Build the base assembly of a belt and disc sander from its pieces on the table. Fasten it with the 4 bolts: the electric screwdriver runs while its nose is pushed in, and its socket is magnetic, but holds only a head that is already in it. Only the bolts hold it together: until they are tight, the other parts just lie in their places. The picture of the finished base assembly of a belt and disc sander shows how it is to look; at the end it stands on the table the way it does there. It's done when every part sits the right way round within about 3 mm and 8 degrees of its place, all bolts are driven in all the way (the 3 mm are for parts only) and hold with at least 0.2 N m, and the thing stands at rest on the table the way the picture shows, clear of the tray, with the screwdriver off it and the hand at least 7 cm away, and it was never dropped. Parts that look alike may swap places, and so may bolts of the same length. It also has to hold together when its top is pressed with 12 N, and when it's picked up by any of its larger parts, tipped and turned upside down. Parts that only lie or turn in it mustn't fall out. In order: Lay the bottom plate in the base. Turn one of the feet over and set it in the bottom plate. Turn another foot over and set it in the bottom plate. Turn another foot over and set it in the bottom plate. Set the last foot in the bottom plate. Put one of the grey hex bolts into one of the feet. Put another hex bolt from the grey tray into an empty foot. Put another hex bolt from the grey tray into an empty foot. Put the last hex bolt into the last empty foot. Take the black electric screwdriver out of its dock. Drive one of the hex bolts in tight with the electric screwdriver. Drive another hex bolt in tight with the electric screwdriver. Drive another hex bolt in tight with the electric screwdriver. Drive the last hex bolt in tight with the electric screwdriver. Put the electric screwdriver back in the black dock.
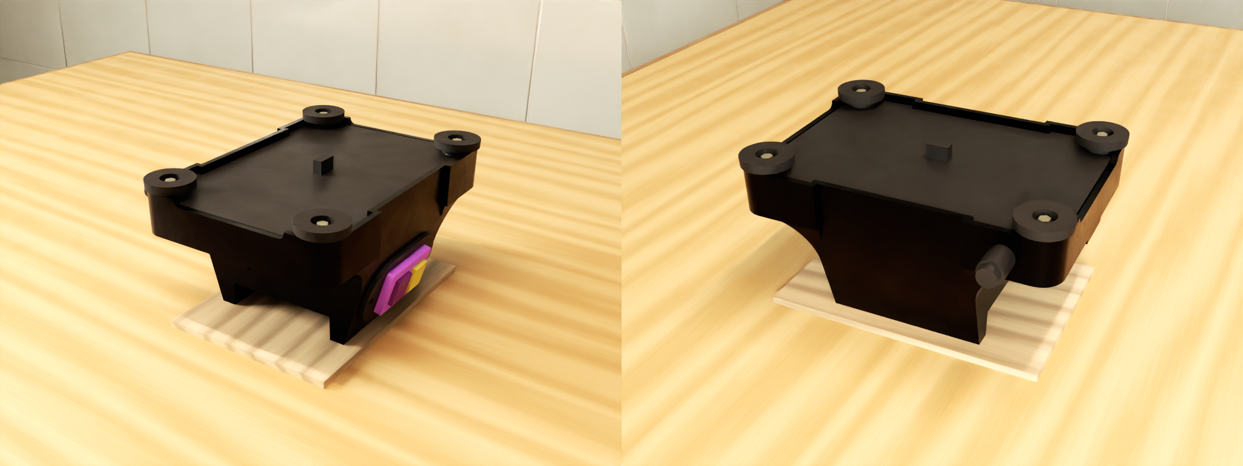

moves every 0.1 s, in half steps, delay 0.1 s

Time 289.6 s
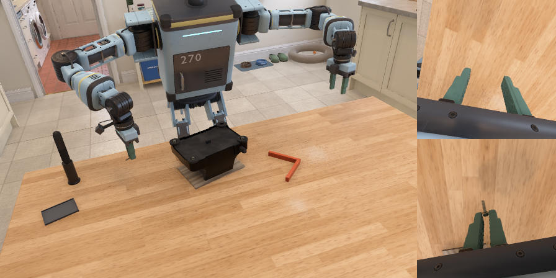C531 R418667497501600500447500585011e361592546 L629648569501600500546500411051e625589645

B498505500
hold
hold
hold
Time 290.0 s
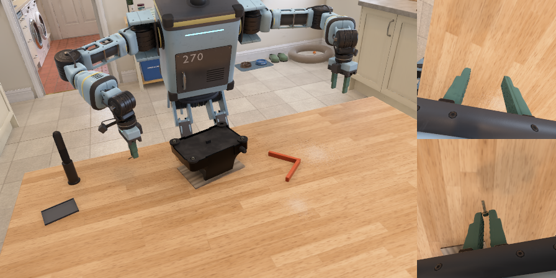C531 R419667498501600500447500585011e363592547 L630648570501600500546500411051e627589647

hold
hold
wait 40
R500492500
R503476499
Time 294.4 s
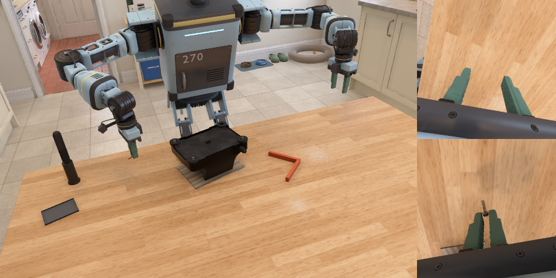C531 R419667498501600500447500585011e363592547 L630648570501600500546500411051e627589647

R503458499499488497500
R503448499496468492500
R508442496493448489500
R518442496490434486500
